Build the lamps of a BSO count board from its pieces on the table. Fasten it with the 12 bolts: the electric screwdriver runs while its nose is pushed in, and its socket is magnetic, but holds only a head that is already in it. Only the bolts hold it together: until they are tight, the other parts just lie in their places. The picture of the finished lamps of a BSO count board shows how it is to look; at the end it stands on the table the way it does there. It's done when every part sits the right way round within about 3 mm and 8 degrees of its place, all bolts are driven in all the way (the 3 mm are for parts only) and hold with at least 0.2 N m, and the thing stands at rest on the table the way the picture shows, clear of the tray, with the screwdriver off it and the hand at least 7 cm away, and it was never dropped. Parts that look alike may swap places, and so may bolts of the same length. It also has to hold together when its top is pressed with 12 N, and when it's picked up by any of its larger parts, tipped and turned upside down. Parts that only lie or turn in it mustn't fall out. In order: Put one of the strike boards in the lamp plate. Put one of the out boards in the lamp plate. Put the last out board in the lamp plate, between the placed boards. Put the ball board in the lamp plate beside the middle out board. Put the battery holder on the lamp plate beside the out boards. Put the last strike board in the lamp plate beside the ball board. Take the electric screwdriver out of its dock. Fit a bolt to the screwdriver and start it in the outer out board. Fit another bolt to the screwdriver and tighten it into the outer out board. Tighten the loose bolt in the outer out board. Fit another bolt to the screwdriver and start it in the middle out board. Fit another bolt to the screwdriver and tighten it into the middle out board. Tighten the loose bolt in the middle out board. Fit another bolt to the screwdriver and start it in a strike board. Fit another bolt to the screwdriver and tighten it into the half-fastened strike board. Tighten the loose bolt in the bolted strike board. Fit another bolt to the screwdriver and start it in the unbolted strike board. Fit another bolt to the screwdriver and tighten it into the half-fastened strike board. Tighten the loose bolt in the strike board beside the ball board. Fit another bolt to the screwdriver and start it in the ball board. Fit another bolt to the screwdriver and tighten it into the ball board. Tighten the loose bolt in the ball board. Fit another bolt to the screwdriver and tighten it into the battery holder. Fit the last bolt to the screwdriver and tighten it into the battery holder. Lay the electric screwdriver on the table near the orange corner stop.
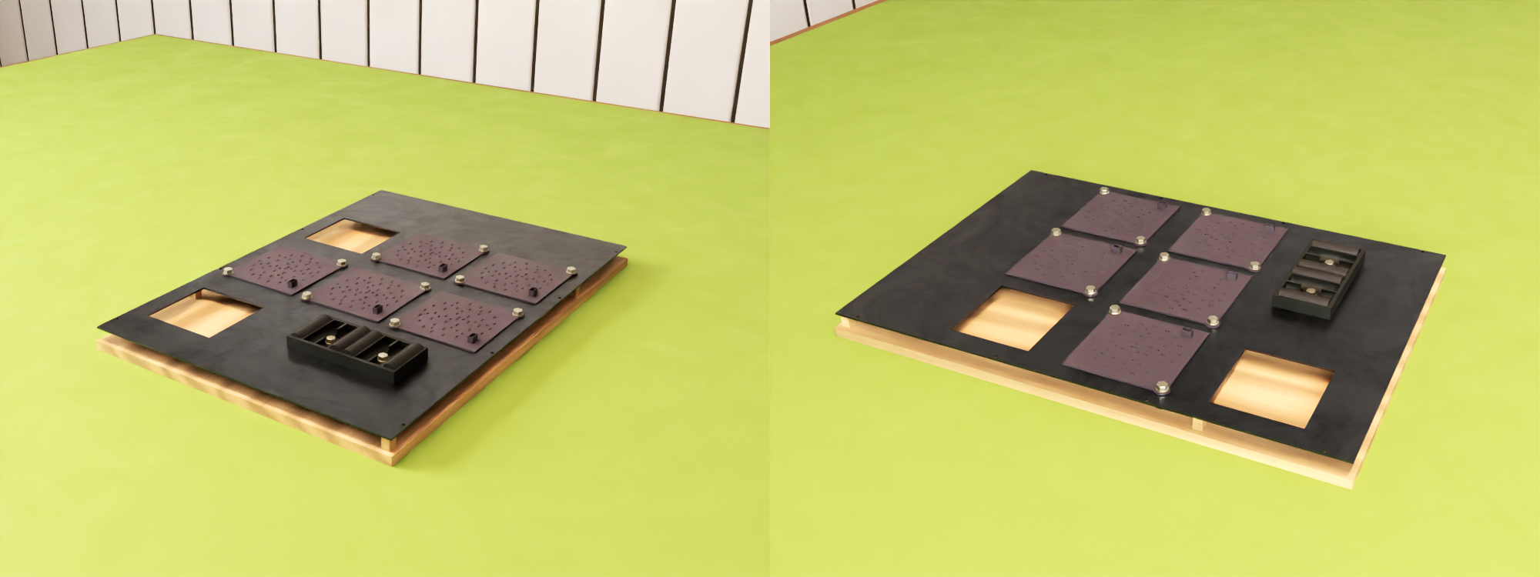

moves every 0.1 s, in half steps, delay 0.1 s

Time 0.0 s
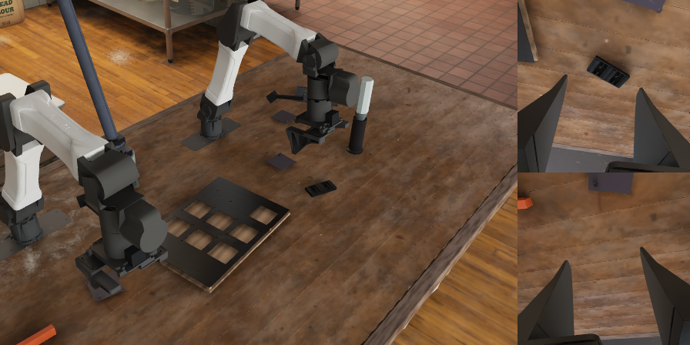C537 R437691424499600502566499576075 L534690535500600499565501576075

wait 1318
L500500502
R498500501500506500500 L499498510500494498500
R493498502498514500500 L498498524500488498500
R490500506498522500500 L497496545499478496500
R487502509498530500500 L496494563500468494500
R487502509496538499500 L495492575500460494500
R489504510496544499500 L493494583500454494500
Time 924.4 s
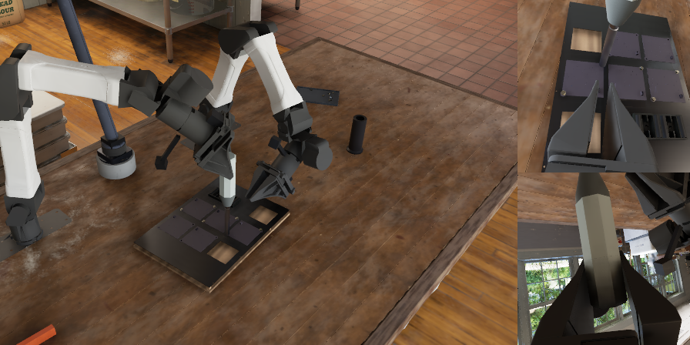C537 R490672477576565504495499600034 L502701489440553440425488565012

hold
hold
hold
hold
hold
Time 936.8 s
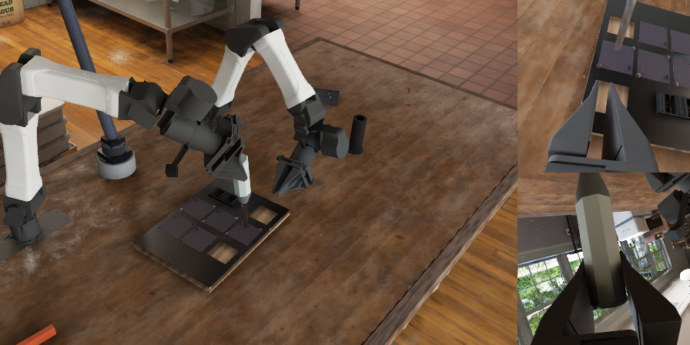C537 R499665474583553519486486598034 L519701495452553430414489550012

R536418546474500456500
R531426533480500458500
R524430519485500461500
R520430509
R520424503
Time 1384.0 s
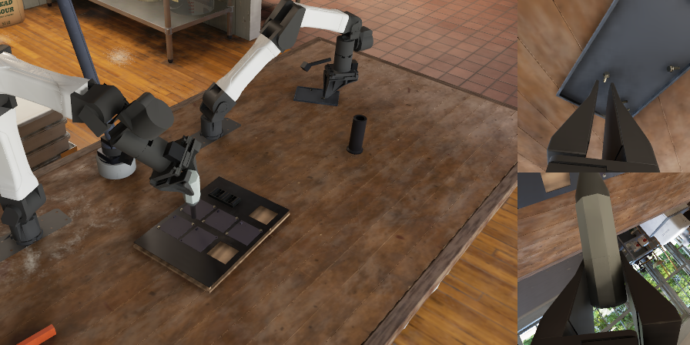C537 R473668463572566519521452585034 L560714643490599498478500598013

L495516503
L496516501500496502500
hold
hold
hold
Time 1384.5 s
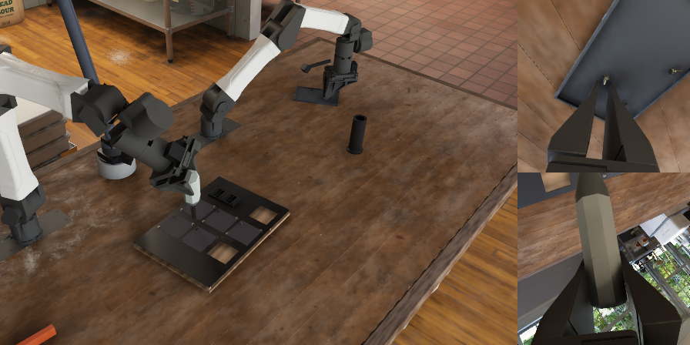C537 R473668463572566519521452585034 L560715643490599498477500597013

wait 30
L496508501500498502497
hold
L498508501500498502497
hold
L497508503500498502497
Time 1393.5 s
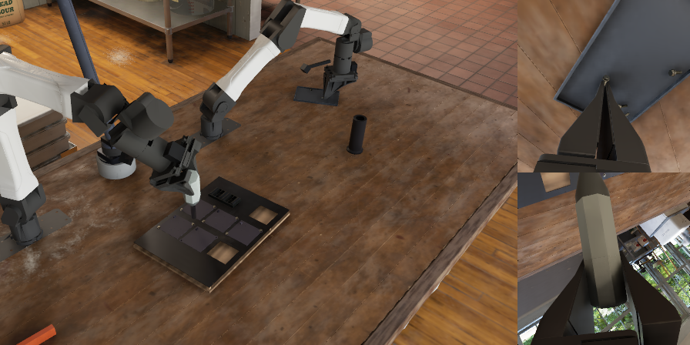C537 R473668463572566519521452585034 L560715643490599497477500597002

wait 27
R518454503500494484500 L498502501498498501500
R517444504499492481500 L499494498496498501500
R521430514498486477500 L500474485494498499500
R524416527495478472500 L502456469491496494500
R525408541494472467500 L497446448488494491500
R525404554490464465500 L493442424485492492500
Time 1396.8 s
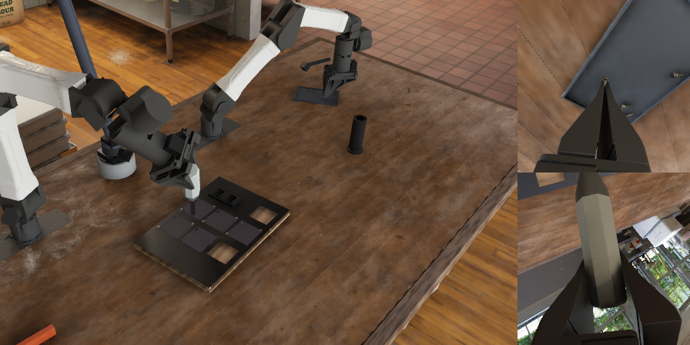C537 R473662467574563525509454588034 L559710637492599491475507597002

R525404564490460460500 L484446399480490497500
R528402567489458456500 L481454382477490502500
R528408569489460456500 L476462374476490506500
R530410570489460454500 L472468375475490508500
R529414571491460454500 L467470378477490511500
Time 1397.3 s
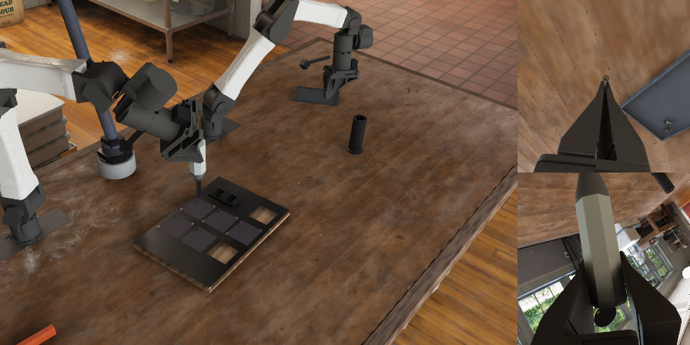C537 R476656478573555539482460590034 L557704615492597476469520593002

R531416572491458454500 L460470380476488512500
R531418572491458454500 L453470378475488516500
R531418572492458452500 L444468380477488519500
R529420571492460452500 L438470381478490523500
R528422569492460450500 L433472382479490526500
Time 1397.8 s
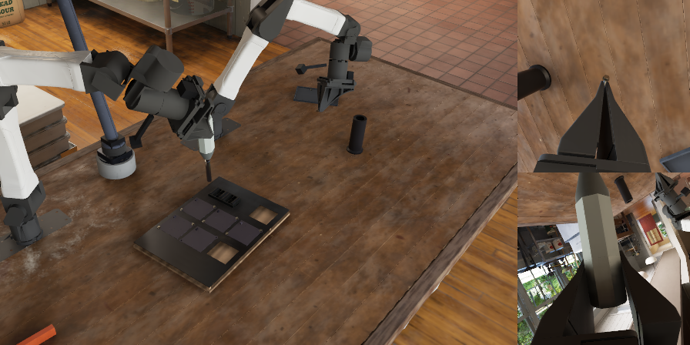C537 R478650491569546555453471583034 L548699591484590459458531585002

R526422569494460451500 L433476382479488528500
R526422569494460449500 L432478386479488532500
R523422570494460449500 L429480389483488535500
R523424572495460447500 L424482392484490539500
R523424572495460447500 L421484395487490542500
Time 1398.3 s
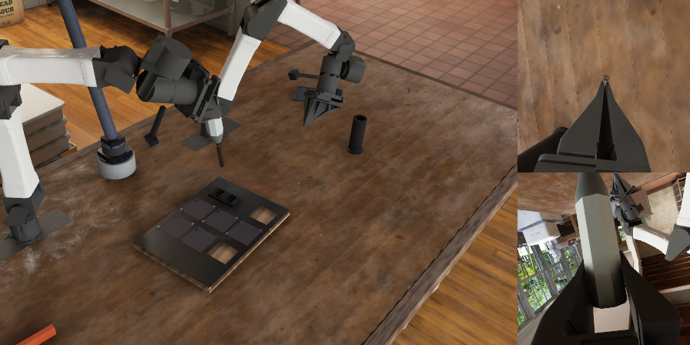C537 R480647504561538570430486569034 L534696567468577445444531577002

R521424571497460446500 L424486400489490543500
R520436567498464450500 L423490404492488541500
R520452561499468454500 L424494408492488539500
R519464548500476461500 L422498416494490538500
R520474536 L419500420496490538500
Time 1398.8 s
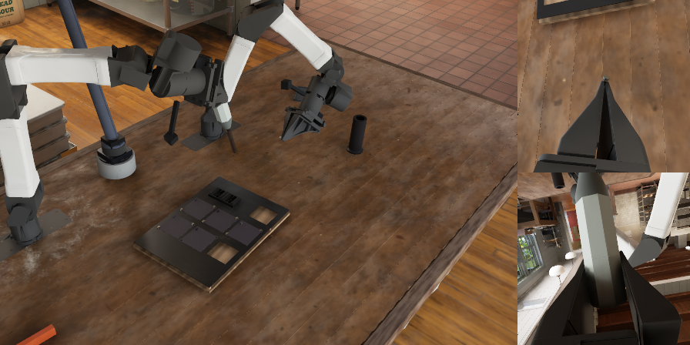C537 R483646516551531580416501554034 L519695547451561438431517570002

R516480525 L416502425498492539500
R516478517 L415502429500492539500
R515472512504494478500 L420502434501492537500
L425502438503494536500
L439500449503496530500
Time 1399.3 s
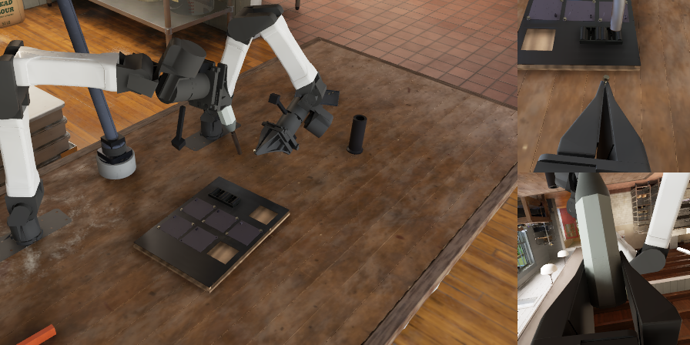C537 R484650518550530581415502552034 L502697532439546435425496566002

L454500463503498521500
L472498479501498513500
hold
hold
hold
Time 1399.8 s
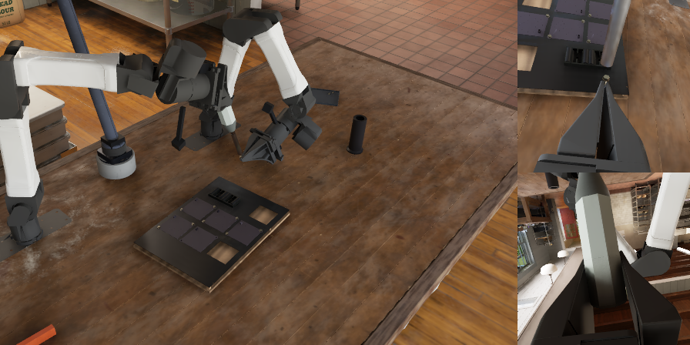C537 R484650518550530581415501552034 L496698528435541436426487566002

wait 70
R510446509 L499494496498498501500
R507438506504496474500 L500490494499498504500
R507438506 L498488493497498505500
L498486493496496507500
L498484491496496509500
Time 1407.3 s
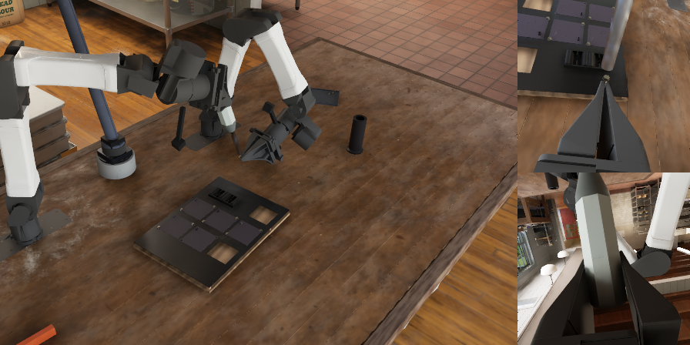C537 R484650518550530581415501552034 L496696527435539434425486565002

L498484491496496509500
L496486493
L496488493499498506500
L497492495500500502500
L497492495501502496500
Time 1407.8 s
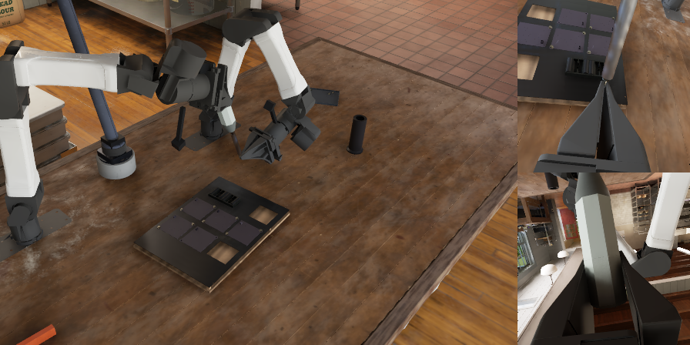C537 R484650518550530581415501552034 L496695526435536433425485564002

R507442506502496476500 L499490496504502493500
R507446506 L499488496505502487500
R507448504502496478500 L499484496508502485500
R507452504503498480500 L500484498508502485500
R507456506 L499484498507500487500
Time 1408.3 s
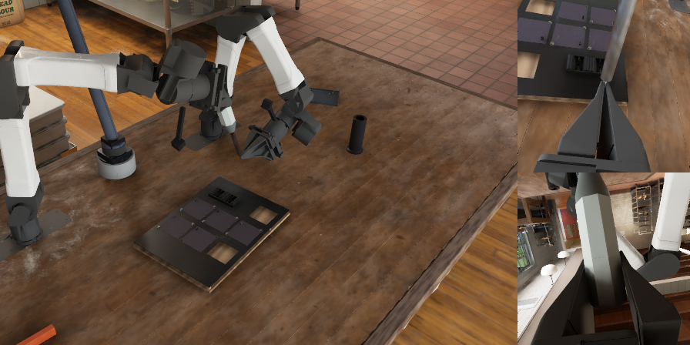C537 R484650517550531581415501552034 L495695527437545437425487565002

R507458504501498482500 L497484495504498491500
L497486495503498495500
R507456504503498480500 L497486497500498498500
R507454504503496480500 L495488497
R505452505 L495490497498500501500
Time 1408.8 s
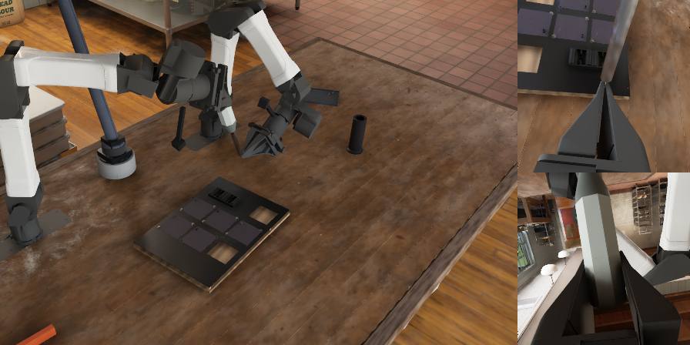C537 R484650517551531581415501553034 L495695527440552439425488565002

L497492497
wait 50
L497492497498500501514
R505450505504496478500 L499492498498500501510
hold
R504448507 L501494496
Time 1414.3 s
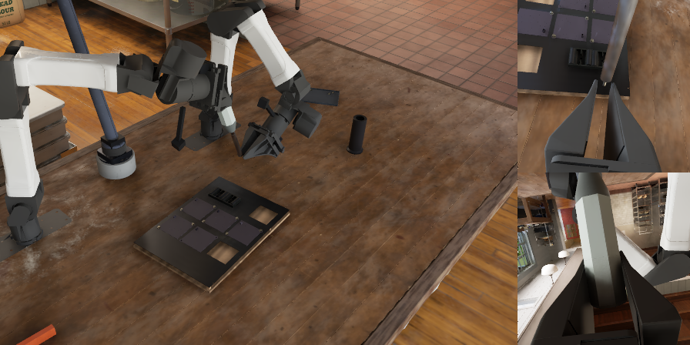C537 R484650517550531581415501553034 L495695527440552440425488565012

R505446505 L500496498
R505444505504496476500 L506496501500500500500
R504440507 L509496504
R503432503504494474500 L516496504
R502424500 L519494499502502500500
R500418494504500476500 L518494471502504499500
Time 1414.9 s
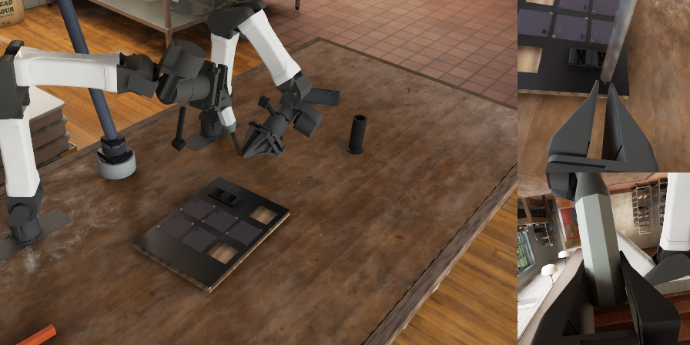C537 R484650517550531581415501553034 L497694527440552439425488565012

R501412482502508478500 L513494439500508498500
R504414468501516480500 L506500404500510498500
R503416457498524483500 L496506377500512500500
R505420448497530487500 L491514366500514502500
R507424442497534489500 L491520359497514503500
